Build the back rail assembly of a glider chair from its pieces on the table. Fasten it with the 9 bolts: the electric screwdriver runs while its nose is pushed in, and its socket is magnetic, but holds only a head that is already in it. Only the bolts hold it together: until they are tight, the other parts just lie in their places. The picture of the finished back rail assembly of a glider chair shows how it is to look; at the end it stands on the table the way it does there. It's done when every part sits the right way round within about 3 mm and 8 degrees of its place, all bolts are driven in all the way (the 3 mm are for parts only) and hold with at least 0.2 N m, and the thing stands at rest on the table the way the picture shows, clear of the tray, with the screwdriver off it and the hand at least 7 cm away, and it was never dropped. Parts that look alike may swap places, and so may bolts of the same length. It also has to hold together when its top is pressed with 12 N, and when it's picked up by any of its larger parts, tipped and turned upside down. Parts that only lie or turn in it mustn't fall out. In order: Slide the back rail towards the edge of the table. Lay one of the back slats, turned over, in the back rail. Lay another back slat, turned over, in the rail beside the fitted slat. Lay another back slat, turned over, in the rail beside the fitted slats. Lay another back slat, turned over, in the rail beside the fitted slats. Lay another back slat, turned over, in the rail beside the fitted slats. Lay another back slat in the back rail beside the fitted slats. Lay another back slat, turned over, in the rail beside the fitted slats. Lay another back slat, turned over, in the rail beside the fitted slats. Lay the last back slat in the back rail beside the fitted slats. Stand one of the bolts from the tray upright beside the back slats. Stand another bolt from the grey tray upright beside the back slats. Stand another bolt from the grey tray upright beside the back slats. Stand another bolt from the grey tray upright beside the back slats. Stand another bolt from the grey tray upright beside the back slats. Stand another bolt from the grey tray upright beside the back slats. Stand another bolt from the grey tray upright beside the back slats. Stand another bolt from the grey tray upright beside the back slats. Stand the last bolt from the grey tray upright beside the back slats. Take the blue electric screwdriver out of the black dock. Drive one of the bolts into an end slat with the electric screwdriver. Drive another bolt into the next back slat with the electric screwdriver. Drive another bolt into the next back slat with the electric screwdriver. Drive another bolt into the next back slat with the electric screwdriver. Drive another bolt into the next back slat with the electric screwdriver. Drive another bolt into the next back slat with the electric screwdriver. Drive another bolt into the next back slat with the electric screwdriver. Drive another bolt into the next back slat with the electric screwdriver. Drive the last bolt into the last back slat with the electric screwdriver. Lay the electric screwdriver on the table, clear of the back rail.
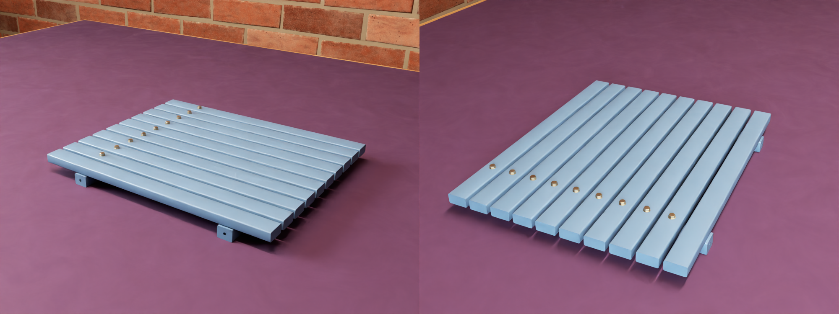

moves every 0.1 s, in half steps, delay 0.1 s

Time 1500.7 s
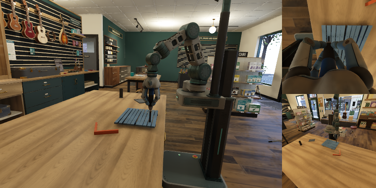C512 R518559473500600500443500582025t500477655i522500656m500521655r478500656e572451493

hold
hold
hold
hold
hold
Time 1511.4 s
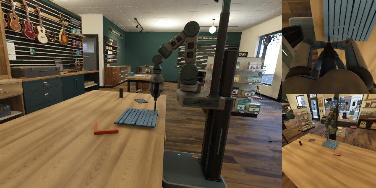C512 R531558528500600500443500582025t500477655i522500656m500521655r478500656e582446509

R495468487m501476485
R489470468m501476485
R478478444m501476485
R469486422i473499483m501476485
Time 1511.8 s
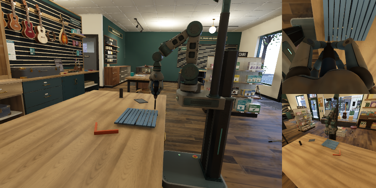C512 R530552523500600500443500583025t500477655i522500656m500521655r478500656e586445507

R464490409i473499483m501476485e485504485
R462492405i473499483m501476485
R466492404i473499483m501476485
R464490405i473499483m501476486
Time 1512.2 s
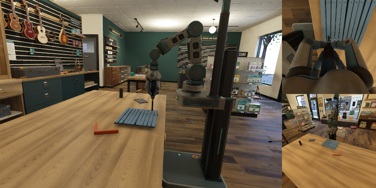C512 R522551504501600501444500583025t500477655i522500656m500521655r478500656e581447504

R466490404i473499483m501476486
R468490403i473499483m501476485
R470494413i473499483m501476485
R473498427i473499483m501476486
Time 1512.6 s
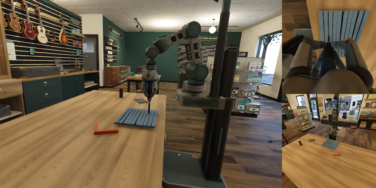C512 R514549481501600501444500583025t500477655i522500656m500521655r478500656e574449498

R482502451i473499483m501476486
R493506479i473499483m501476486
R498504496i473499483m501476486
Ri473499483m501476486
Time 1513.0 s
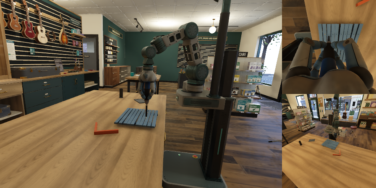C512 R511550475501600501443500582025t500477655i522500656m500521655r478500656e571450496

Ri473499483m501476486
R501498502i473499483m501476486
Ri473499483m501476486
Ri473499483m501476486
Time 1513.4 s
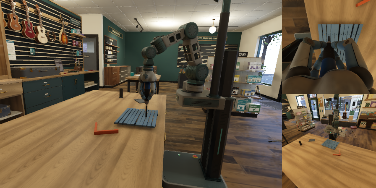C512 R511550475500600500443500582025t500477655i522500656m500521655r478500656e571450496

Ri473499483m501476486
Ri473499483m501476486
Ri473499483m501476486
Ri473499483m501476486
Ri473499483m501476486
Ri473499483m501476486
Ri473499483m501476486
Ri473499483m501476486
Ri473499483m501476486
Ri473499483m501476486
Ri473499483m501476486
Ri473499483m501476486
Ri473499483m501476486
R500500500i473499483m501476486
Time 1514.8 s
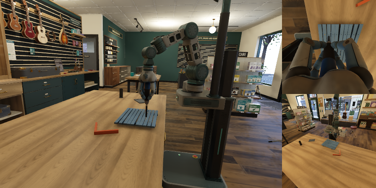C512 R511550475500600500443500582025t500477655i522500656m500521655r478500656e571450496

R500502500i473499483m501476486
R500506500i473499483m501476486
R501508497i473499483m501476486
R501510497i473499483m501476486
